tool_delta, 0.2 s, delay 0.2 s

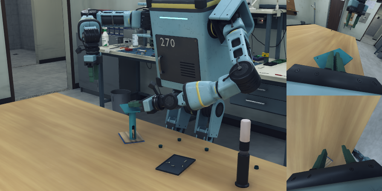R -247 419 1837, 1 100 0, 27 0 96, 48. L -56 489 1623, -84 20 50, 50 -1 86, 6. Base. Camera 650, 0 27 96, 100 1 0

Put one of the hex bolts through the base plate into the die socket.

R500500500 L497500501500500500515 B500500500
